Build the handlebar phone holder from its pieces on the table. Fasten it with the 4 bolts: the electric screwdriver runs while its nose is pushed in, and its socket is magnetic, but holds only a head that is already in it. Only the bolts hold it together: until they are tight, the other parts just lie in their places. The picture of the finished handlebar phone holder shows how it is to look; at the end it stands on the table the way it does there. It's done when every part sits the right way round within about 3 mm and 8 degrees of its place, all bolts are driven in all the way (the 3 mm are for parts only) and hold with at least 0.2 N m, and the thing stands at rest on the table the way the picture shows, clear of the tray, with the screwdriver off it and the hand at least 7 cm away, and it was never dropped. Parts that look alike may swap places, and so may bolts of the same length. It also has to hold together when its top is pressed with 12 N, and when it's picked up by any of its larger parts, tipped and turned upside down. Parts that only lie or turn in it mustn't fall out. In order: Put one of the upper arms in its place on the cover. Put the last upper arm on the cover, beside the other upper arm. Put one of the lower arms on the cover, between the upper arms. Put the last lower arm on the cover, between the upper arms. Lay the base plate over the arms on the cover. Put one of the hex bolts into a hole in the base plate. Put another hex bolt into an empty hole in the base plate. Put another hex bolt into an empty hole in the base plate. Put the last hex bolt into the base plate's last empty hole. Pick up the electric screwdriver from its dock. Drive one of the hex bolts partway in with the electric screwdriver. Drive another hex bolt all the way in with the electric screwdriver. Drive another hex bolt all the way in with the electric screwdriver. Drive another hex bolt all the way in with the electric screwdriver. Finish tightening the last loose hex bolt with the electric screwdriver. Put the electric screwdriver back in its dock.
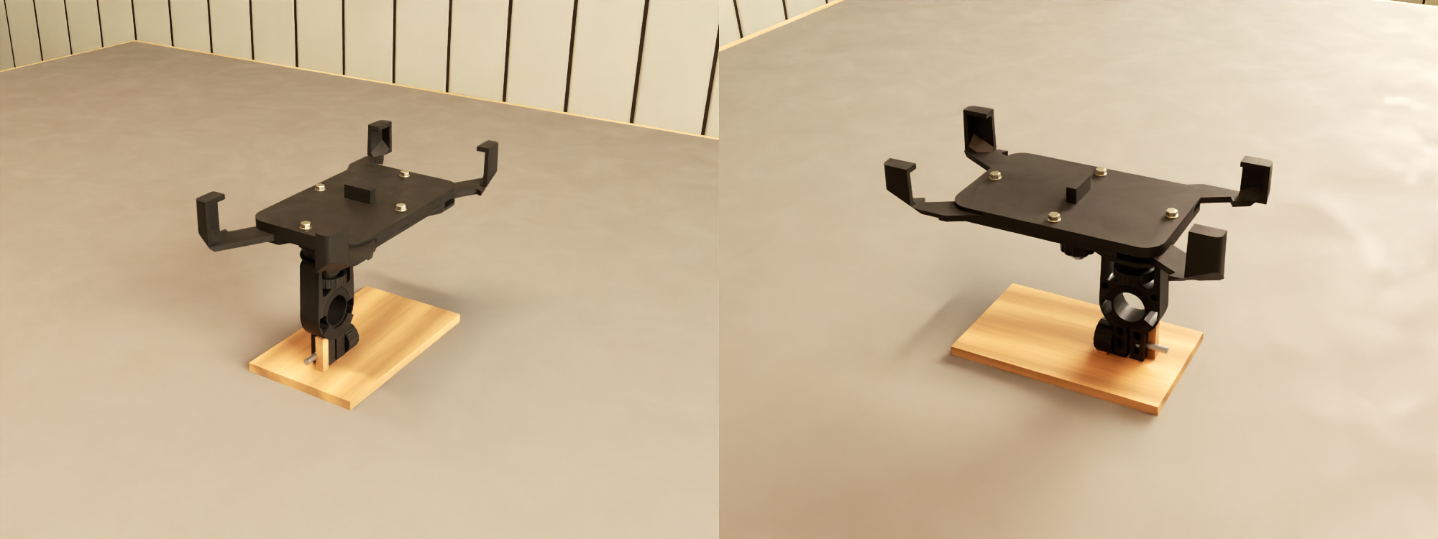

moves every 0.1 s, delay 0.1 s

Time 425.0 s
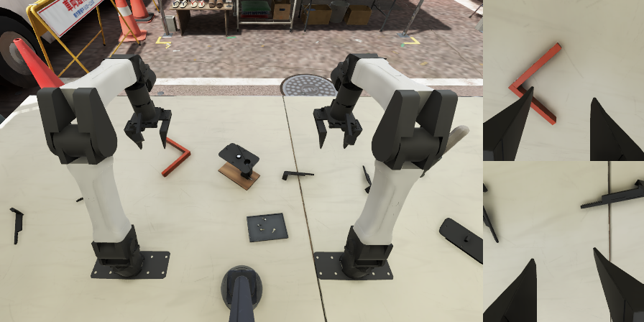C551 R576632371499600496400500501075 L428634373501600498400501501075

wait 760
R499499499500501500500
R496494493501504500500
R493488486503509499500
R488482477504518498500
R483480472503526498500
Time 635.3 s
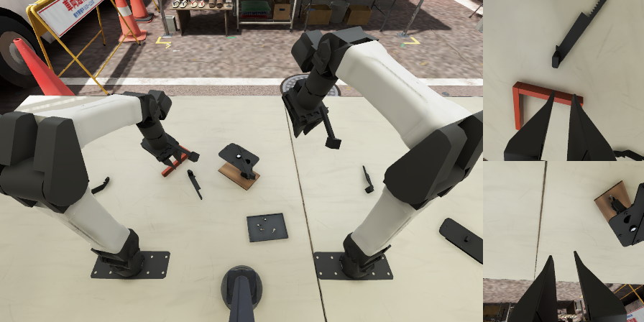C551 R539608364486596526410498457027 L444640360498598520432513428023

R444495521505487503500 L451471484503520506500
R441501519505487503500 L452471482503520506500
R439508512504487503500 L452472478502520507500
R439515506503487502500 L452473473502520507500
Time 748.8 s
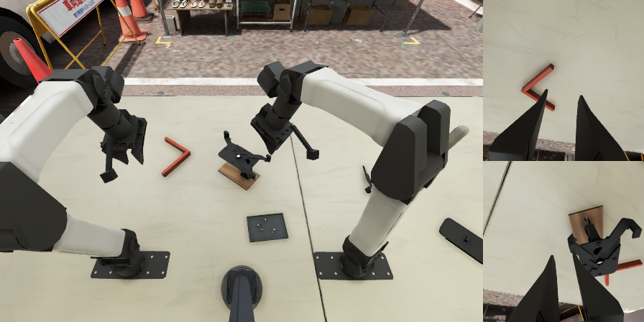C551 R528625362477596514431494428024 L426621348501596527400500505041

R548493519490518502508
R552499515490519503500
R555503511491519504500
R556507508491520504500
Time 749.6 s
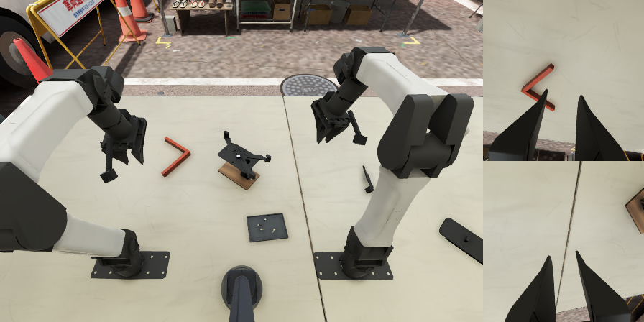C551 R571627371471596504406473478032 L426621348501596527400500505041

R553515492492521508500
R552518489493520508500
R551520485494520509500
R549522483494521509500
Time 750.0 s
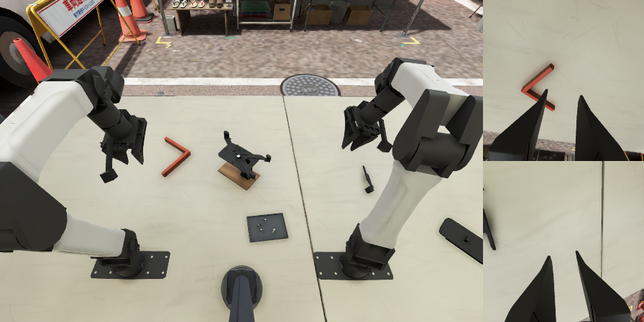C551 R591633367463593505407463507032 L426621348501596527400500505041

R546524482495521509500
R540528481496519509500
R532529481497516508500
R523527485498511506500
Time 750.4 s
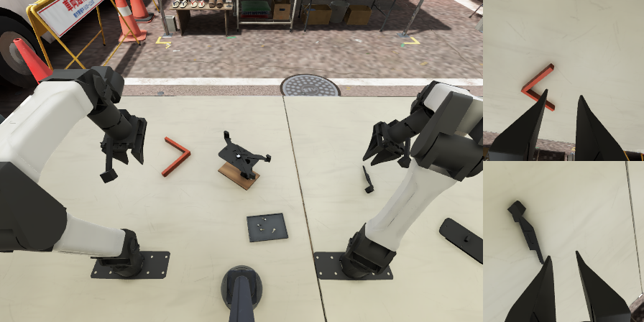C551 R606643361455589510417454532032 L426621348501596527400500505041

R515521490499507503500
R508515494499504502500
R503510497
R501507499
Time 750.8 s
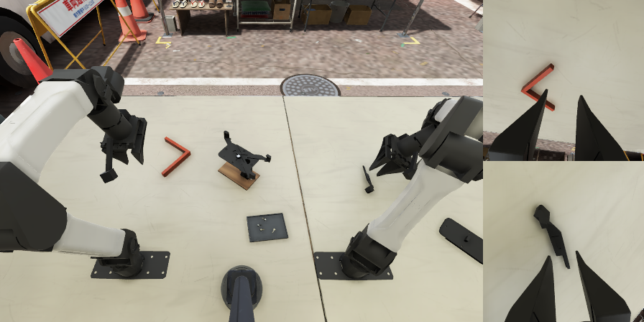C551 R610648358454588513421453538032 L426621348501596527400500505041

R500505500
hold
R500503499
hold
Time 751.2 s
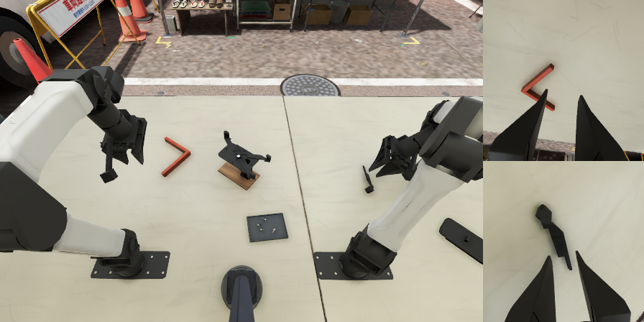C551 R611649358454588512421453538032 L426621348501596527400500505041

hold
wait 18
R498504500
R495507501
R494511501499500501500
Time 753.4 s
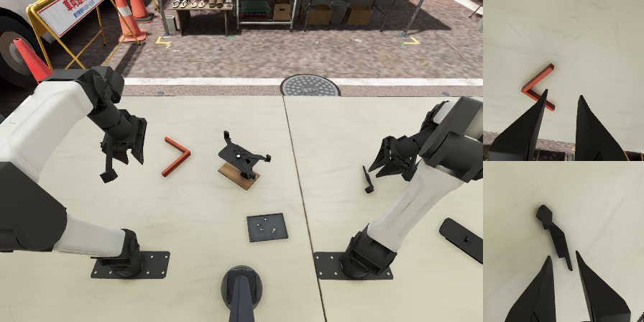C551 R610650358454588512421453538032 L426621348501596527400500505041

R493514501
R493513501499500501500
R494509500
R496506500
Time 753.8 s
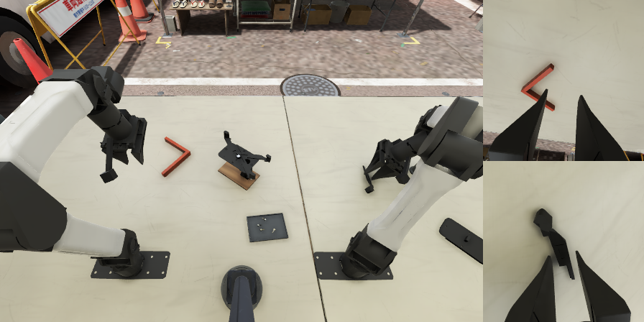C551 R608654358453588512421453538032 L426621348501596527400500505041

R498504500
hold
R498501501500500501468
hold
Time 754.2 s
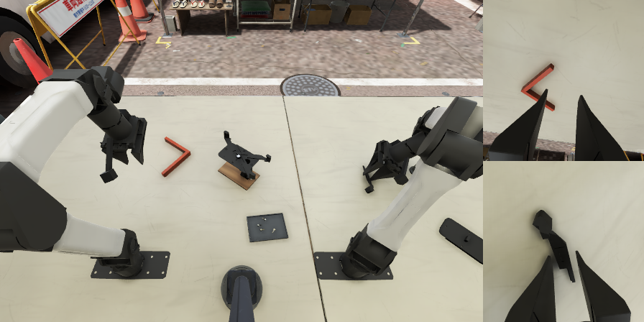C551 R608655358453588511421453538028 L426621348501596527400500505041

hold
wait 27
L501500501
R498496502500500500500 L507499504501499497500
R496489504502501499500 L517497509501497493500
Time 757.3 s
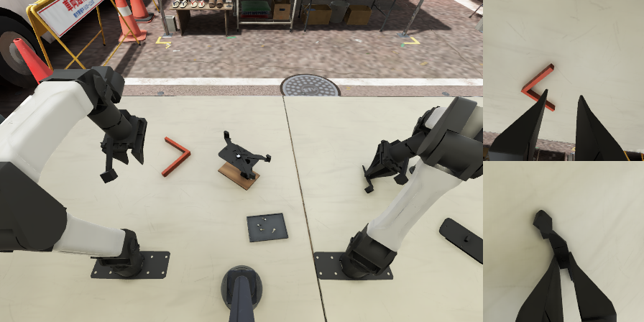C551 R608654358453588511421453538015 L427621348502596527400501505041

R491483512505504497500 L530494514502495488500
R484477520508507495500 L542490517502494483500
R474476529512510494500 L550488517501493479500
R467475533515512495500 L554486516500493478494
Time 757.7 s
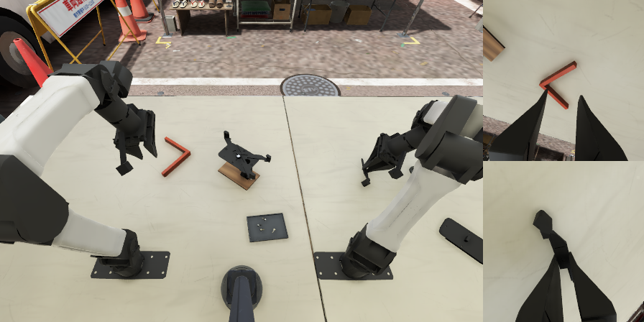C551 R603648365460589523421454540015 L441618353519594529402521498041

R461474532516513498500 L555485513498493478500
R457471529517512500500 L555483508496494477500
R455469524518511503500 L554480505493494477500
R455466519518509506500 L553478502492495478500
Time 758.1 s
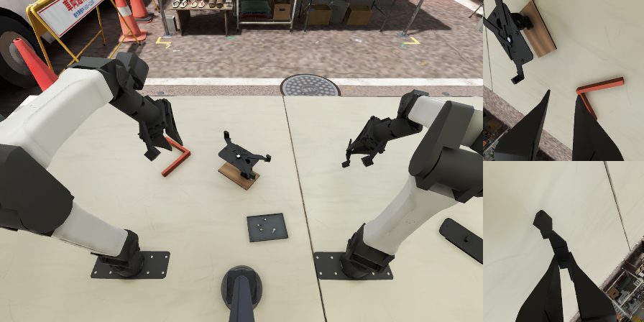C551 R590639376467583545425448541015 L459613356541587528411545489035

R456463514517508508500 L553476500490496479500
R456461511517507510500 L554475497488497479500
R455459506517505512500 L553473495486499479500
R454458502516503514500 L552472492485500479500
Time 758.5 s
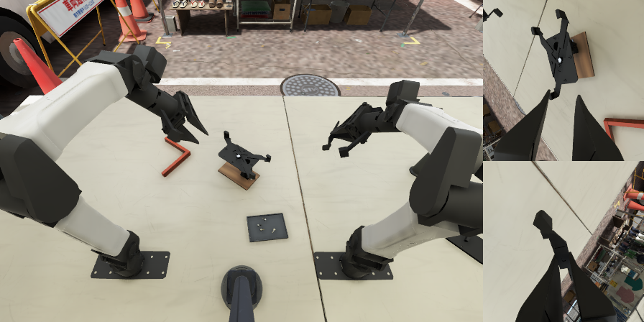C551 R574626382465567566436432535015 L479604356562576519428565477035

R453458497515501515500 L550469488483501480500
R454459491515500516500 L548466485481501481500
R457460485514498517500 L546464484479503483500
R460461481513497517500 L543464483478505484500
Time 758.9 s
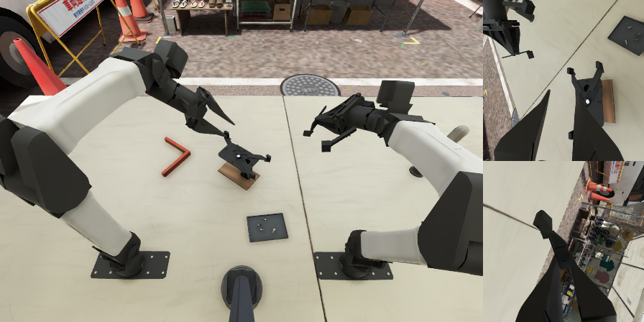C551 R555608380454541579453413518015 L499590351581558500447574459035

R461462477512496518500 L539466480477506486500
R460462472511494518500 L533469478478507488500
R464462467510492519500 L525477482483506491500
R468463463510491519500 L518486488488504495500
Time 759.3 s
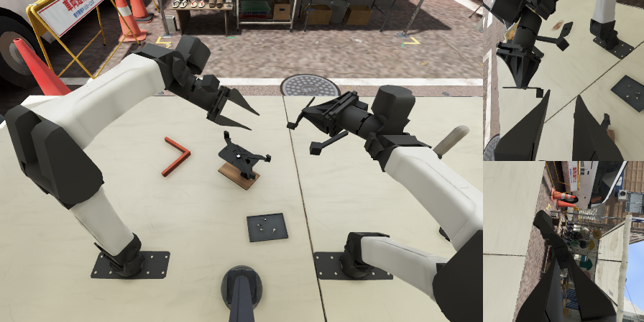C551 R540594370442516580474403501015 L512579343589542480455568443035

R473466460509491519500 L512494494
R477470460507490517500 L507498498
R483477467505491513500 L504499500500500499500
R489485476504493509500 L503499500
